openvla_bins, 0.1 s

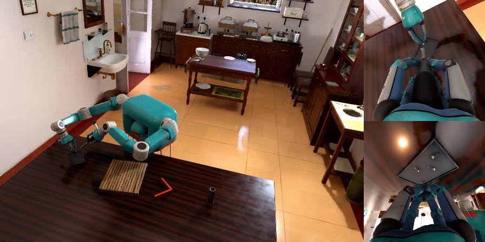R -790 216 2016, 41 85 33, 79 -51 33, 0, tips 0 -6 124, 7 0 125, 0 4 125, -6 0 124. L -632 135 1922, -73 46 51, 2 -73 68, 22, tips 0 20 123, 19 0 123, 0 -16 122, -16 0 122. Base. Camera 2069, 8 -87 -49

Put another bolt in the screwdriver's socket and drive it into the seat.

128 128 128 128 128 128 0 128 128 128 128 128 128 128 128 128 128 128 128 124 130 131 128 128 129 15 128 128 128 128 128 128 128 128 128 128 128 128 128 128 128
